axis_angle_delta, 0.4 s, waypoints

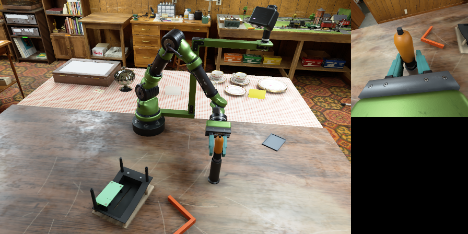R 326 328 907, 89 0 -45, -1 -100 0, 36. Camera 1036 231 1515, -83 -7 -55, -10 99 2

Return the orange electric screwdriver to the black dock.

position: 0.0 0.0 0.0; rotation: -1.00 0.03 -0.02 0.1; gripper: 5.4
